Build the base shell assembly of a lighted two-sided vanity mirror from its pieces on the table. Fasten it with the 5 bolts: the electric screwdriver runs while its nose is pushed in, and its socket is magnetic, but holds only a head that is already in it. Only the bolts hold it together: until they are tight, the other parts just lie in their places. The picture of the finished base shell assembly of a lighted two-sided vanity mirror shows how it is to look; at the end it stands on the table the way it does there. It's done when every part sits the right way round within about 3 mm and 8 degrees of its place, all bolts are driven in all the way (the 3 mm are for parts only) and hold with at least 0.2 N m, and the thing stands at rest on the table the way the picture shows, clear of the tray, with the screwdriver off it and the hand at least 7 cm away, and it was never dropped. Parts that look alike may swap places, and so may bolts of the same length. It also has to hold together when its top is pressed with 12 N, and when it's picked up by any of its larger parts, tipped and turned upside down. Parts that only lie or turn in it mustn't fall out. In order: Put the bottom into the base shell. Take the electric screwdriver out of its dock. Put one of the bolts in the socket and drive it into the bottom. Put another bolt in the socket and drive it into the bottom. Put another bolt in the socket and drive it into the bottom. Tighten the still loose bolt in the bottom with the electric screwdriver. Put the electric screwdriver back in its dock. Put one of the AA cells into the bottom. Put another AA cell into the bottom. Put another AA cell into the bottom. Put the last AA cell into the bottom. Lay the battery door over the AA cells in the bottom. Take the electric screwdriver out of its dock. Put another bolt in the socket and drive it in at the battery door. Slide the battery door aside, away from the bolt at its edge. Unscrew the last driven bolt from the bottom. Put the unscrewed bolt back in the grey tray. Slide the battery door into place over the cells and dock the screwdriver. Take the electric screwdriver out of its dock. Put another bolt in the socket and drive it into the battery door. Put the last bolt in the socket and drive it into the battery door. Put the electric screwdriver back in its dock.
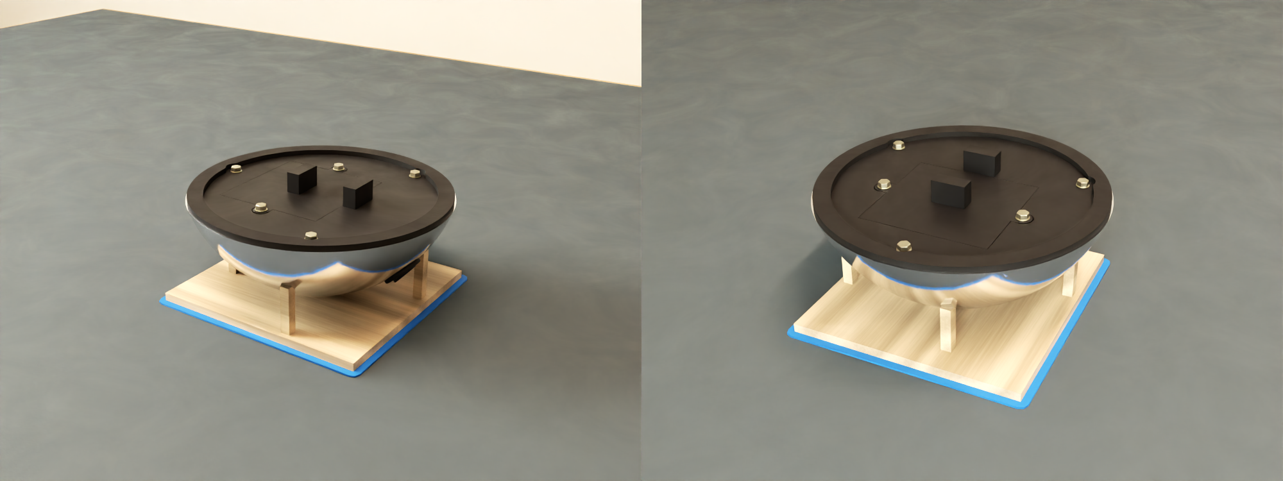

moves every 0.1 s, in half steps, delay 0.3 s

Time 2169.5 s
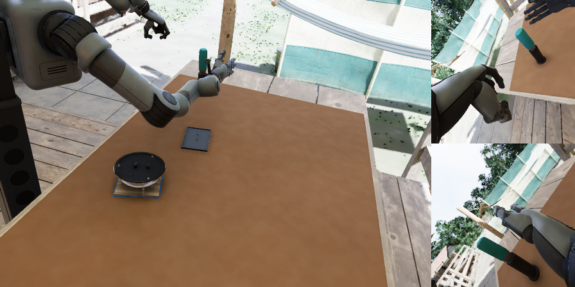C534 R508635608448498586586504552048t571586587i534646592m506657597r478648593e469625473 L441627635495598518410504457017t517477608i526431609m506456575r487460567e339544627

R462500548
R474500535
R478500529499500498500
R480500528
R486500520
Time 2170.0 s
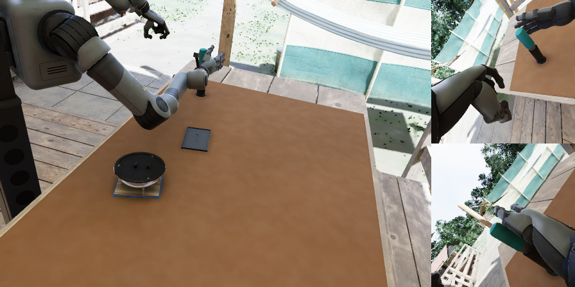C534 R495635622448498585585504552048t571586587i534646592m506657597r478648593e461635484 L441627635495598518410504457017t517477608i526431609m506456575r487460567e339544627

R491500510
R494500506
R494500506t500501499
R493500509
R493500509
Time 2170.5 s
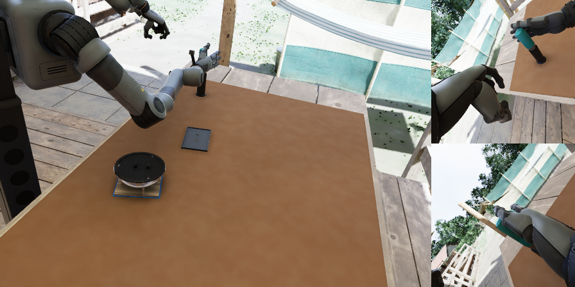C534 R491635627448499585585504552048t571587587i534646592m506657597r478648593e458638490 L441627635495598518410504457017t517477608i526431609m506456575r487460567e339544627

R494500508
hold
Rt499500501
hold
hold
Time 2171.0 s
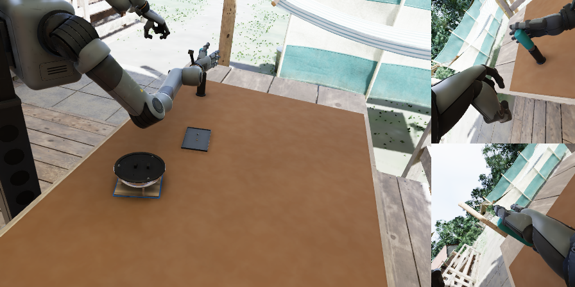C534 R491635628448499586586503552047t572587585i534646592m506657597r478648593e457639491 L441626635495598518410504457017t517477608i526431609m506456575r487460567e339544627

R497502503i500500501
Rt499501499i499493508m500497503
Rt498503498i497472519m500482515r501491509
Rt497505496i495449516m500454521r503468520
Ri495446503m500444510r505445516
Rt497505496m500451498r505448501
Rt497504497m500473493r503466495
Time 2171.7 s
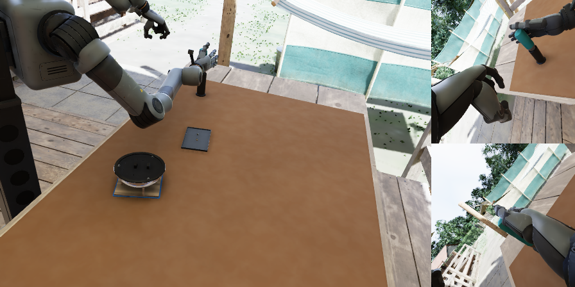C534 R491635628448499586586503552031t571588584i532628609m506645608r478642599e456639491 L441626635495598518410504457017t517477608i526431609m506456575r487460567e339544627

Rt496504498i500495497m500488496
Rt495503499r501494498
Rt495503499
Rt497502499i500495498m500495498r501493496
Rt499501500i499487493m500486493r501486492
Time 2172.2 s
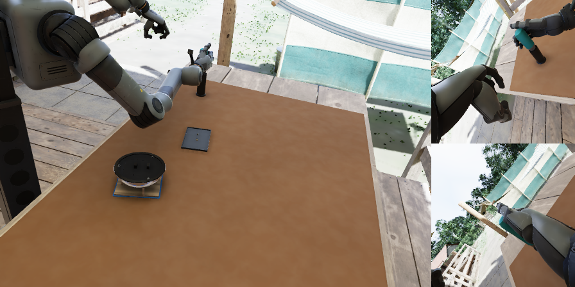C534 R490635629448499586586503552000t569594580i527582606m506585611r484581608e456639491 L441626635495598518410504457017t517477608i526431609m506456575r487460567e339544627

Ri500498499m500486492r501487493
R501504502i500503501m500487491r500501501
R501504502m500489490
Rt497501500i500495497m500497498r500497498
R501504504i499493496m500496497r500495497
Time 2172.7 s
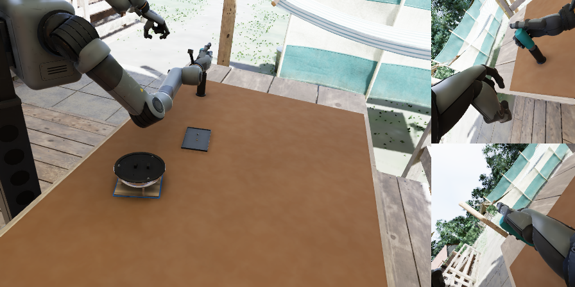C534 R490635629448499585585503552000t570594579i527576603m506571604r485570601e457639492 L441627635495598518410504456017t517477608i526431609m506456575r487460567e339544627

R501504504i499493496m500496497r500495497
R499504504i499493496m500495496r500494496
R499504504i499493496m500494495r500494496
R499504504i499493496r500494496
R499504504m500496496
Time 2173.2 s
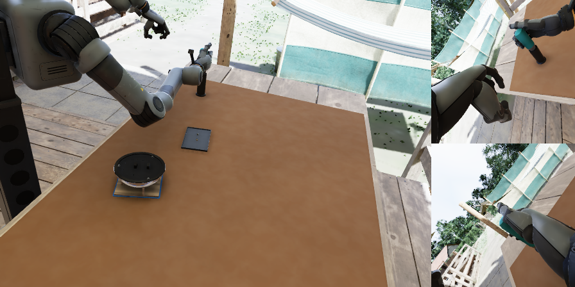C534 R491635630448498585585503552000t569594579i527574601m506567601r485569600e457638492 L441627635495598518410504457017t517477608i526431609m506456575r487460567e339544627

R499504504m500496496r500496497
R499504504i500496497m500496496
Ri500496497r500497497
R499506504i500496497m500496496r500497497
R500506506i500496497r500497497
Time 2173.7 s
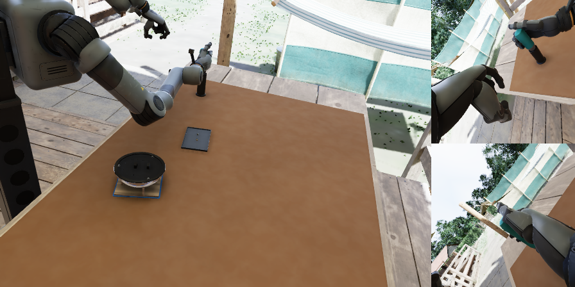C534 R491635631448498586586503552000t570593579i526569599m506562598r485563597e457638493 L441626635495598518410504457017t517477608i526431609m506456575r487460567e339544627

Ri500496497r500497497
Ri500496497m500496496r500497497
R497506503r500497497
Ri500496497r500497497
Rm500497496r500497497
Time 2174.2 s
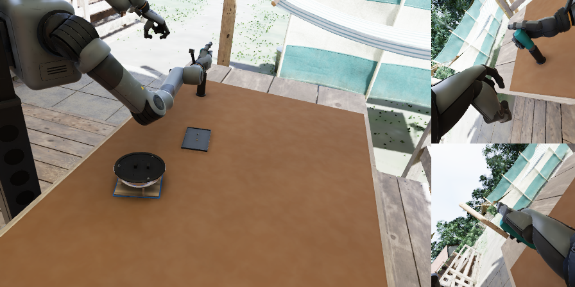C534 R491635631448498586586503552000t571593578i526566598m506559597r486560595e457638494 L441626635495598518410504457017t517477608i526431609m506456575r487460567e339544627

Ri500496497m500497496r500497497
Rm500497496
Ri500496497m500497496r500497497
Rm500497496
Ri500496497r500497497
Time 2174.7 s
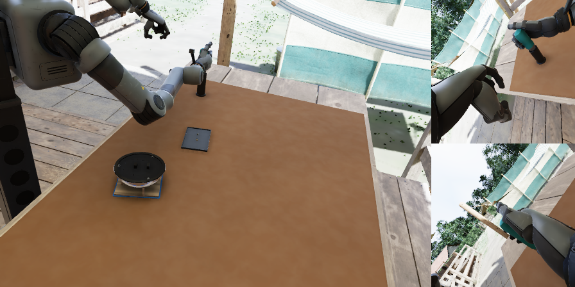C534 R492635632448498586586503552000t571593578i526565598m506557596r486558595e457638494 L441627635495598518410504457017t517477608i526431609m506456575r487460567e339544627

Rm500497496
Rr500497497
Ri500496497m500497496
hold
Rm500497496r500497497
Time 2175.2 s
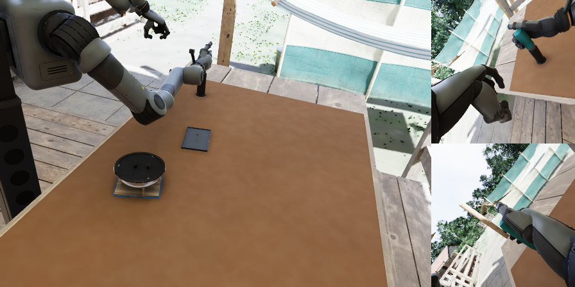C534 R492635632448498585585502552000t571593578i526564598m506556596r486557594e457637494 L441627635495598518410504457017t517477608i526431609m506456575r487460567e339544627

Ri500496497
Rm500497496
Rr500497497
Rm500497496
hold
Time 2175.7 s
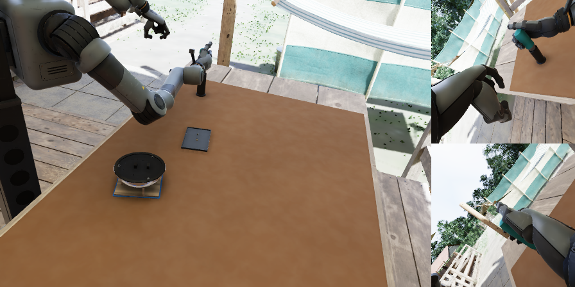C534 R491635632448498585585502552000t571593578i526563598m506555596r486556594e457637494 L441627635495598518410504457017t517477608i526431609m506456575r487460567e339544627

Ri500496497m500497496
Rr500497497
Rm500497496
hold
hold
Rm500497496
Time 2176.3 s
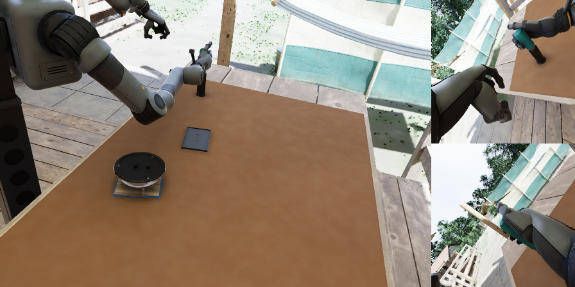C534 R491635632448497585585502552000t571593578i526562598m506555595r486556594e457637495 L441627635495598518410504457017t517477608i526431609m506456575r487460567e339544627

hold
Ri500496496
Rr500497497
hold
hold
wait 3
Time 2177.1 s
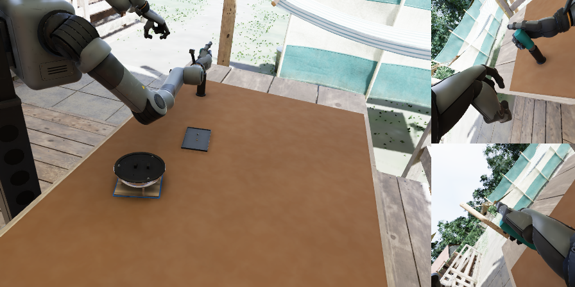C534 R491635632448497585585502552000t572593578i526561597m506554595r486555594e458637495 L441627635495598518410504457017t517477608i526431609m506456575r487460567e339544627

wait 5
R498506501
R501506502
R501506504m500497496r500497497
R503506503
R503504503i500496496m500497495
R503502503r500497497
R501496504m500497495
R501488504i500496496
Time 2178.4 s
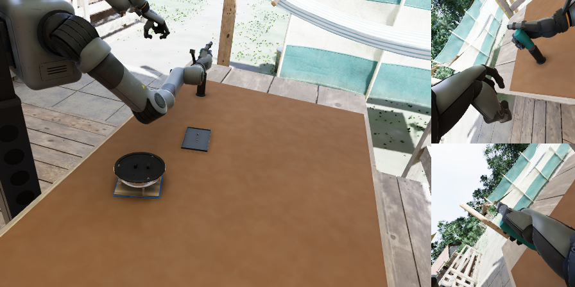C534 R492635632448497585585502552000t572593578i526561597m506553595r486554593e458637495 L441626635495598518410504457017t517477608i526431609m506456575r487460567e339544627

R501470504m500497495r500497497
R501450502i500496496
R498434501m500497495r500497497
R497424499
R499418498i500496496m500497495r500497497
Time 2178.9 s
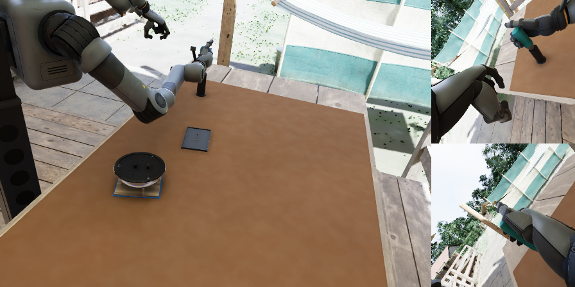C534 R492631633448497585585503552000t572593578i525558597m506551594r486551592e458637496 L441627635495598518410503457017t517477608i526431609m506456575r487460567e339544627

R502418499
R500416500r500498497
R499418498i500496496m500497495r500498497
R499434496r500498497
R499466498i500497496m500498495r500498497
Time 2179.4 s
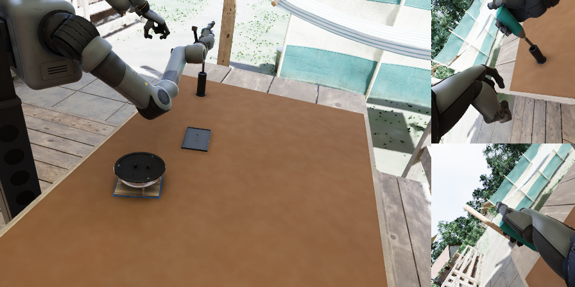C534 R492611634448497585585503552000t572593578i525556596m506549593r487549591e461634497 L441627635495598518410504456017t517477608i526431609m506456575r487460567e339544627

R500492500497500499500i500497496m500498495r500498497
Rm500498495r500498497
Ri500497495m500498495r500498497
Ri500497495m500498495r500498497
Rm500498495r500498497
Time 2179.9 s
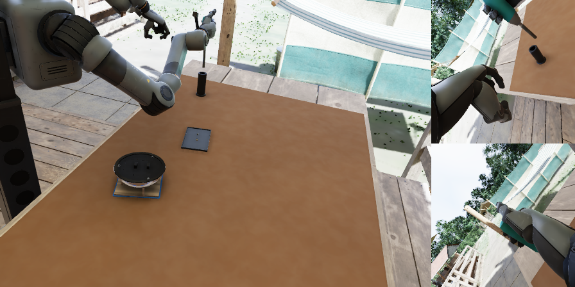C534 R493600634448499586585504552000t572593578i525554595m506545590r487546588e463630498 L441627635495598518410504457017t517477608i526431609m506456575r487460567e339544627

R499498498i500497495m500498495r500498497 L501498497 B500500496
R507498491497502499500m500498495r500498496 L508500493500502500500 B500500488
R519498476497506499500i500497495m500498495 L522500484500506500500 B500500477
R532498459500508500500i500497495m500498495r500498496 L533498473500508500500 B500500467
R534498454500508500500i500497495 L538498469500508500500 B500500459
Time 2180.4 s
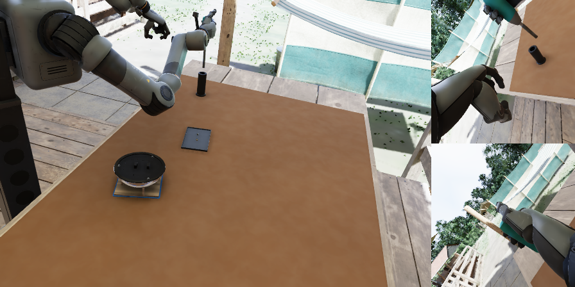C534 R493600633449499586586504551000t572593578i525552594m506543588r487544586e463630498 L442627635495598518410504457017t517477608i526431609m506456575r487460567e339544627

R531498455499508498500i500497495m500498495 L533498469500508500500 B500500451
R523496458499506498500i500497495m500498495r500498496 L528498471502508499500 B500500444
R520498461500506500500 L524498472502506499500 B500500438
R516496462500506500500i500497495m500498494e498500475 L520498474500506500500e525496487 B500500432
R513498466497506499500i500497494r500498496 L518498474500506500500 B500500426
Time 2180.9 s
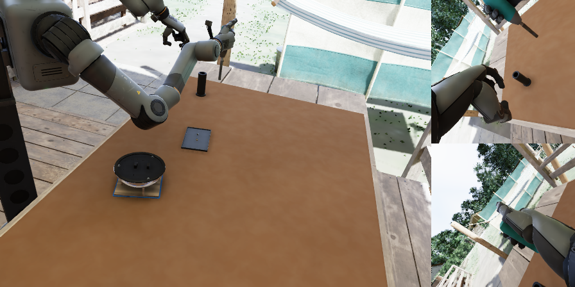C534 R519601597471499596596504529000t571593578i525549594m506540587r487542584e459633473 L470627611500598519402503481017t517477608i526431609m506456575r487460567e369544626

R509496467497506499500 L514498474500506500500 B500500422
R505498473500504500500i500497494m500499494 L511498477 B500500420
R501496480500502500500m500499494r500499496 L507498483499502498500 B500500418
R499498485r500499496 L502500489499502498500 B500500418
R497498492497502499500i500497494m500499494 B500500418
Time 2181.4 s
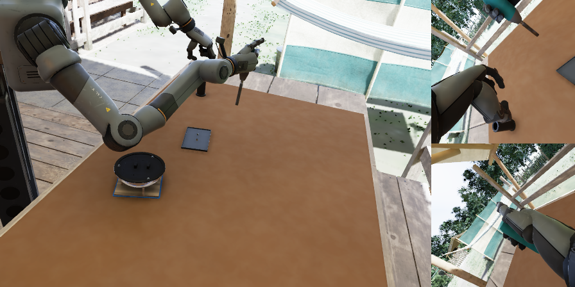C534 R538601546500499600600504500000t571593578i524548593m506539586r487540583e447633448 L496627573505598518401503510017t517477608i526431609m506456575r487460567e398543618

Rr500499496 L497498499 B500500419
R498496505m500499494 L497498503 B500500422
R500496513500498500500m500499494r500499496 L497498510 B500500427
R501496521i500497494r500499496 L496500518500498500500 B500500432
R503498527498496501500m500499494 L496500525500496500500 B500500438
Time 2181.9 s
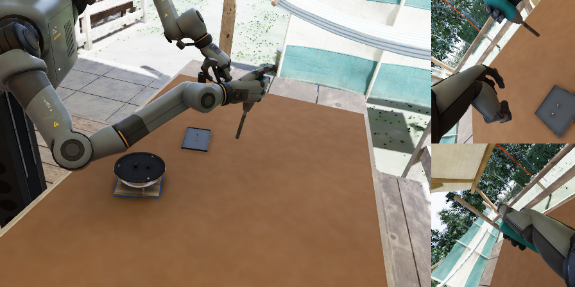C534 R541601487532499595595504468000t571593578i524547593m506538585r487539582e423634422 L509627526511598515409504540017t517477608i526431609m506456575r487460567e431544599

R507498531498496501500r500499496 L500498530500494500500 B500500444
R508496535498494501500m500499494 L501498532500494500500 B500500452
R510496539498494501500r500499496 L501500533500494500500e490494519 B500500460
R513498542498494501500m500499494 L503500539500492500500 B500500469
R516498545498492501500r500499495 L504498541500492500500 B500500477
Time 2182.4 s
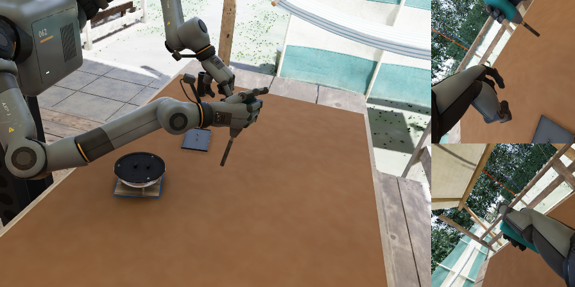C534 R533601450551498586586504450000t571593578i524546592m506537584r487538581e402633411 L510626495514598513419504558017t517477608i526431609m506456575r487460567e450544582

R517498549498492501500i500497494e525490506 L503500544500492500500 B500500487
R517498549498492501500m500499494 L504500545500492500500
R517498549499492503500r500499495 L505498543500492500500
R511496536i500498493m500499494 L503498533
R505496520498498501500 L500500519500498500500
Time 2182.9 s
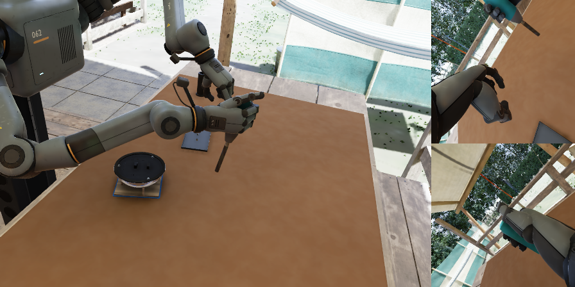C534 R531601446552499585585503448000t571593578i524545592m506536584r488537581e397632409 L509627492514598513420504560017t517477608i526431609m506456575r487460567e455544578

R502498506i500498493m500499493r500499495 L498500507500498500500
hold
hold
Ri500498493r500499495
hold
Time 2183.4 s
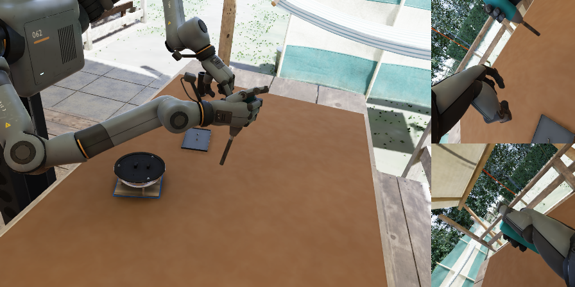C534 R534600453549499587587504451000t571593578i524544592m506535583r488536580e402631412 L510627498513598513418504557017t517477608i526431609m506456575r487460567e453544584

hold
Ri500498493
hold
hold
hold
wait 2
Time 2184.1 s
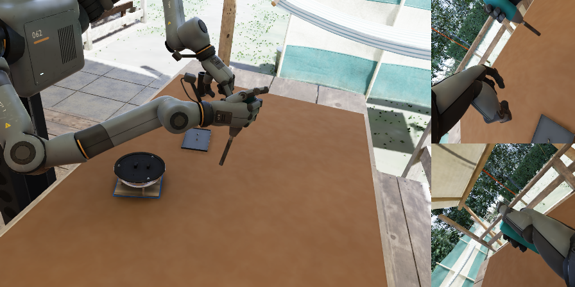C534 R534601453549499587587504451000t571593578i524544591m506535583r488535579e402631412 L510627498513598513418504557017t517477608i526431609m506456575r487460567e453544584

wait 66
R498496501 Lt500498500i500502500
R488486502 L498496505498496501500t501496499i500503499m500500499r500500499
R474474505497500499500 L496492512496490501500t501491497i500508497m500500497r500500497
R455474510497502491500 L493498522492484503500t501486495i499512494
R435480515497502484500 L492512531489480504500t502484495i499514494m500500497r500500497
R420490520496502478500 L488530538487474505500t501487496i499511496m500500497r500500497
R410494522497502473500r500499495 L486542545487470505500t501491497i499507498m500500497r500500497
R402502524496502472500 L484552550486468507500t500493498i499506499m500500497r500500497
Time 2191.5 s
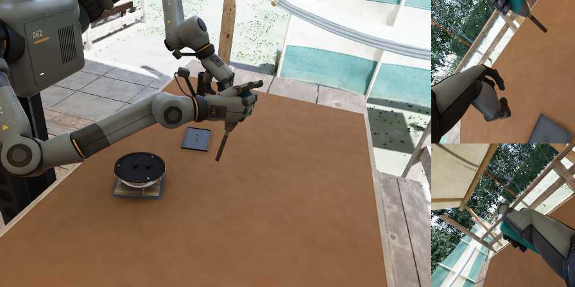C534 R529597454550498587587501450000t571593578i524544591m506535583r488535579e398634412 L509626500511599511414504551004t518468605i525439605m506456573r487460564e451545586

R398502524496502472500 L484556550485468505500t501492498i499508498m500500497r500500497
R396506524496502470500i500498493 L483560553485468505500t498509505i500495505m500500506r500500506
R397508526496502470500m500499493 L483564553485468505500t499509504m500500506r500500506e487528530
R399512526496502470500 L483570555485468505500m500500506
R400514523496502470500r500499495 L483572553486468507500i500497501r500500502
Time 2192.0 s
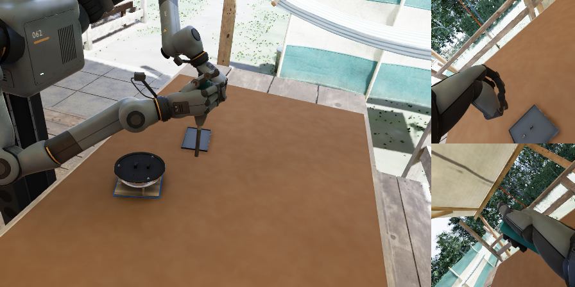C534 R501595459551487585582477447000t571593578i524544591m506535582r488534579e372650424 L505639512505600498403505522000t518458604i525447605m506456568r487460560e448554598

R400516523496502470500i500498493 L483572553484468508500r500500501
R400516523495502468500 L486570550485468505500e489542527
R402520524495502468500r500499495 L486568545487472505500
R406522523496500470500i500498493e425484521 L488562538489476504500
R416520520496500470500 L492554532491480503500
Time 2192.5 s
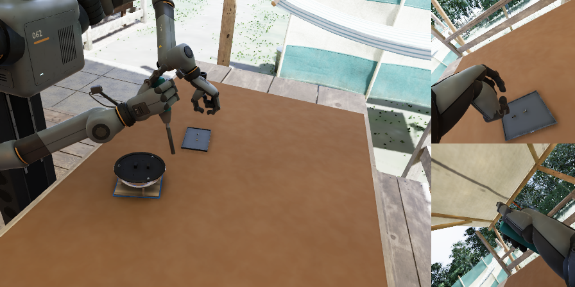C534 R476598464550477584571456446000t571593578i524543591m506534582r488534579e351654431 L501656524501599486400500494001t517467608i525441609m506456575r487460566e445562604

R430520519496500472500 L494548525492482503500
R448518514496500476500r500500495 L495540517494488502500
R462516512497500480500i500498493 L497530510
R476514509498500484500 L498516505
R487510505498500488500 L499506503
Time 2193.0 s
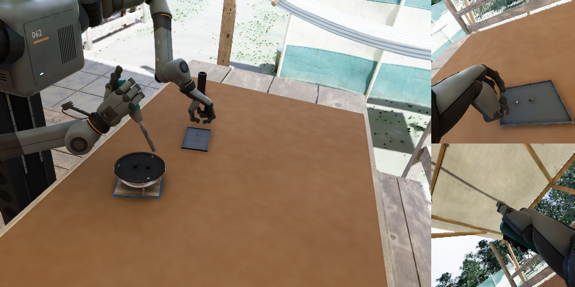C534 R452603469545467583555437445000t571593578i524543591m506534582r488533578e332650437 L499672533502597476404495473002t517467608i525441609m506456575r487460567e444570607

R494504502m500500493
hold
hold
hold
R498498501497500499500
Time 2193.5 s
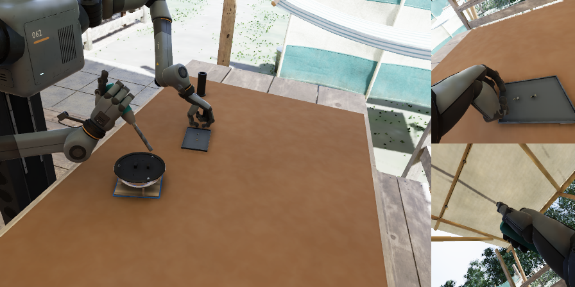C534 R445606470541462583546430445000t571593578i524543591m506534582r488533578e330650438 L499676535502597475404494471002t517467608i525441609m506456575r487460567e445572607

hold
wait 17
L497502497500498500500
L493508487500490500500
L493512479500484500500
L491514476500482500500
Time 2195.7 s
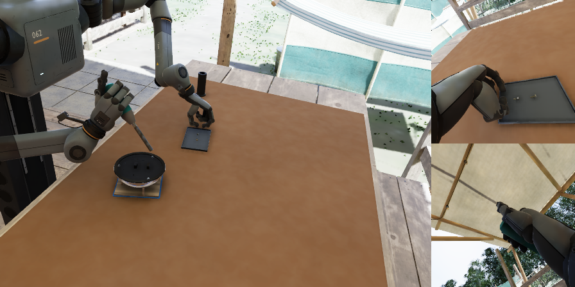C534 R445606470541463583546429446000t571593578i524543591m506534581r488533578e330650437 L499676535502597475405494471002t517467608i525441609m506456575r487460567e445572607

L490514478500484500500
L493512487500490500500
L499510496e510502488
L500508500
R501500502 L501506502
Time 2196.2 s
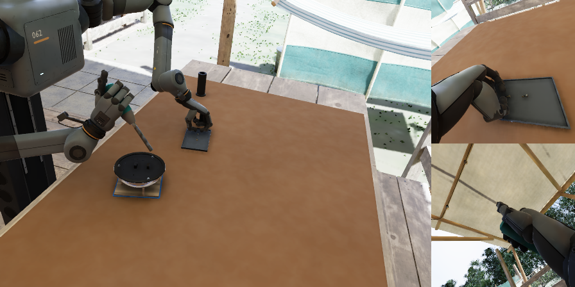C534 R445606470541463583546429446000t571593578i524543591m506534581r488533578e330650437 L497679530505597475409494459002t517467608i525441609m506456575r487460567e450576602

hold
hold
hold
R500498500
hold
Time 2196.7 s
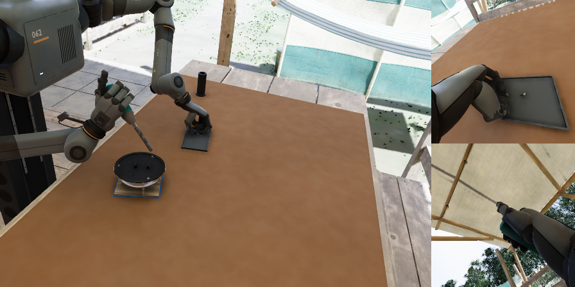C534 R445606470541463583546429446000t571593578i524543591m506534581r488533578e330649437 L497681529505597475410494458002t518467608i525441609m506456575r487460567e451577601

hold
Lt500498500i500501500
Lt500495500i500505500
hold
Lt500496500i500505500
Lt500497500i500505500
Lt500497500
Lt500497500
Lt500500499i500501498m500500499
Lt500498498i500503497m500500497r500500497
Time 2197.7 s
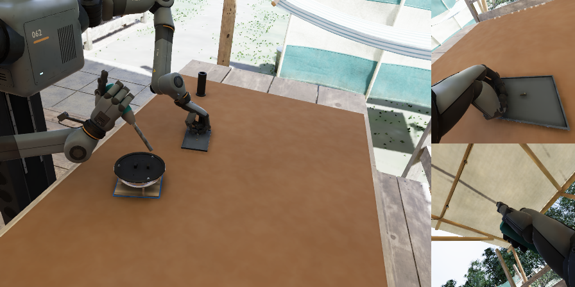C534 R445606470541463583546429446000t571593578i524543591m506534581r488533578e330649437 L497681529505597475410494458000t518461607i524447609m506456575r487460567e451577601

L500500500
L499496498i500504498m500500497r500500497
L499492498m500500497r500500497
L500490500m500500497r500500497
L500492500m500500497r500500497
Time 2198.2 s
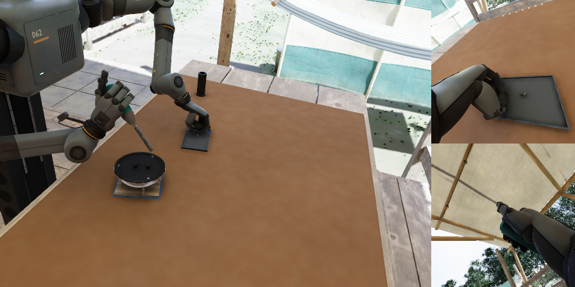C534 R445606470541463583546429446000t571593578i524543591m506534581r488533578e330649437 L497681529505597475410494457000t517460606i524448608m506456572r487460564e451577601

Lm500500497r500500497
Lm500500497r500499498
Lm500500497
Lr500499499
Lr500499499
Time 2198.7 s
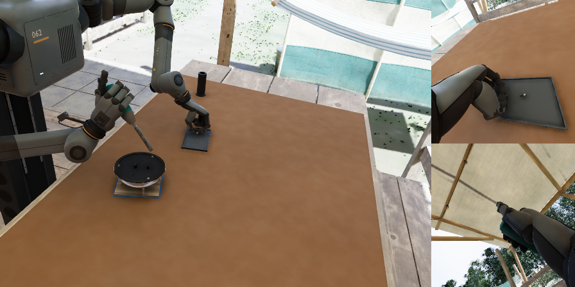C534 R445606470541463583546429446000t571593578i524543591m506534581r488533578e330649437 L497680529505597475410494458000t517461606i524449608m506456567r487460559e451576601

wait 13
Lt502497499
hold
hold
hold
hold
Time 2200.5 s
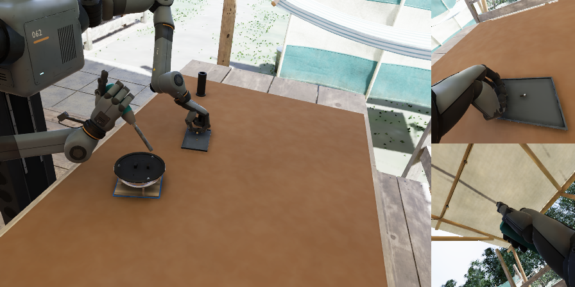C534 R445606470541463583546429446000t571593578i524543591m506534581r488533578e330649437 L497680529505597475410494458000t517461607i524449608m506456565r487458558e451576601

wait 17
R501492502 L499492496
R501476504497498499500 L502478487
R503460508496496499500 L504462475498500501500
R505450513494494502500 L506454462490502501500
R509442520491492503500 L505450449480502503500
R515434529489490504500 L504446439470504504500
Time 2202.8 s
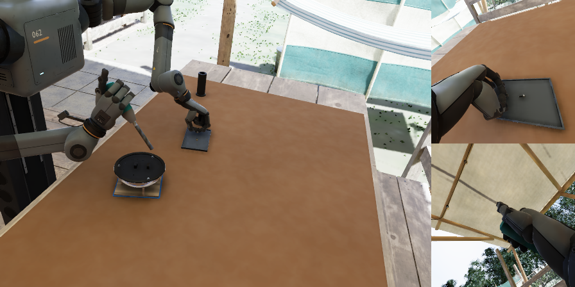C534 R445604471540463584546429446000t571593578i524543591m506534581r488533578e331650437 L498678528505597475410494458000t517461607i524449608m506456565r487458558e451575601

R520434533487488505500 L503444431465508504500e495484504
R524442532486488503500 L504446428463510503500
R527454529488488502500 L503446425462512501500
R531468523489490504500 L502448427466514499500
R531482516489492504500 L502448427466516499500
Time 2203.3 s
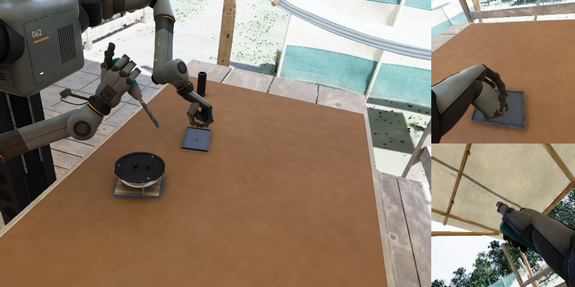C534 R449588477534470589552427456000t571593578i524543591m506534581r488533578e339651430 L499663513502590456409484463000t517461607i524449608m506456565r487458558e450571602

R526498508492494503500 L502450427467520497500
R519506500 L500452428468524494500e505530496
R508504499 L499454430471524496500e507540495
Re503502501 L499456432473526495500
L500454434476530494500
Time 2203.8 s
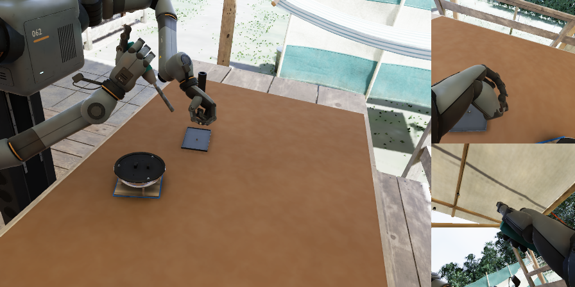C534 R456582483525479594557425468000t571593578i524543591m506534581r488533578e355650422 L499647492494571430404476484000t517461607i524449608m506456565r487458558e450573601

R500500500 L499462439478532493500
L500460441481532494500t501498500
L498468448485534495500
L498466452487536494500
L496468455490536495500t501498499
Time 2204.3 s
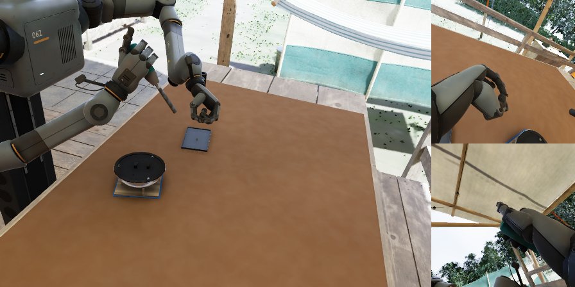C534 R458582483525479594558425468000t571593578i524543591m506534581r488533578e356651422 L498634474477554419403481515000t518461607i524449608m506456565r487458558e454580597

L495472457492536496500
L495474462493536498500
L494476466496536499500e522482441
L493478469498536501500
L492480471500538500500
